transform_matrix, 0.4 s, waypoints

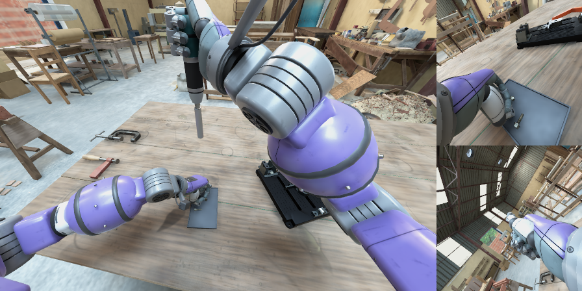R 439 167 510, 0 99 14, 99 -2 14, 0, tips 54 100 78, 22 35 61, 5 32 59, -11 29 55. L 438 115 -1, -8 -19 -98, -92 39 0, 0, tips 18 -39 105, 19 -54 107, 7 -45 63, -10 -44 55. Base. Head 10 42. Camera 182 15 515, 73 13 -67, 18 -98 0
right matrix: -0.140 0.990 0.002 0.439 -0.140 -0.022 0.990 0.167 0.980 0.139 0.142 0.510; gripper: 0.000; thumb: 0.054 0.100 0.078; index: 0.022 0.035 0.061; middle: 0.005 0.032 0.059; ring: -0.011 0.029 0.055
left matrix: -0.379 -0.922 -0.078 0.438 -0.903 0.387 -0.188 0.115 0.204 -0.001 -0.979 -0.001; gripper: 0.000; thumb: 0.018 -0.039 0.105; index: 0.019 -0.054 0.107; middle: 0.007 -0.045 0.063; ring: -0.010 -0.044 0.055
base: 0.000 0.000 0.000
head: 0.178 0.734

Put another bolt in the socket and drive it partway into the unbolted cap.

right matrix: -0.141 0.990 0.002 0.439 -0.135 -0.022 0.991 0.167 0.981 0.139 0.137 0.510; index: 0.022 0.038 0.060; middle: 0.005 0.036 0.056; ring: -0.011 0.032 0.051
left matrix: -0.379 -0.922 -0.077 0.437 -0.903 0.387 -0.188 0.115 0.204 -0.002 -0.979 0.015; thumb: 0.018 -0.043 0.104; index: 0.019 -0.051 0.105
